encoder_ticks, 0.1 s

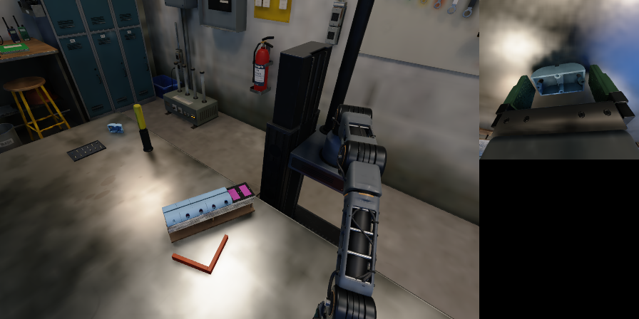R joints 67 75 43 0 63 79, 299 -578 783, -1 0 -100, 56 -83 0, 94. Torso joints 480. Base. Camera 256 -862 1476, -50 60 -62, 76 65 2
2815,2896,2536,2047,2763,2942,94,480,0,0,2048

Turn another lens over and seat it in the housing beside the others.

2815,2900,2530,2047,2765,2941,60,480,0,0,2048
